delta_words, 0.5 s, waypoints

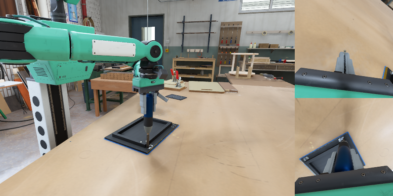R 4 220 614, -1 100 0, -78 -1 -63, 35. L 121 326 1092, 82 55 -17, -1 -28 -96, 2. Base. Camera 391, 0 28 96, 100 0 0

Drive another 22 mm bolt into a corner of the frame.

R down 4 near 1 tipaway 0 close 34 L left 51 up 12 near 100 tipaway 9 cw 5 tipright 25 close 1 B500500500
